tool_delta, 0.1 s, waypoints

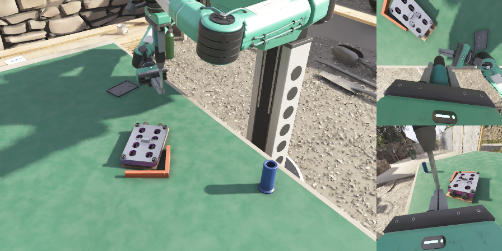R -98 661 1112, 42 17 -89, -90 0 -43, 2. L -96 486 1102, 0 100 1, -43 -1 90, 34. Base. Camera 1527, 0 59 80, 100 0 0

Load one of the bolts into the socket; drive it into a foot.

R506500499500499500498 L500499501501500500491 B500500500
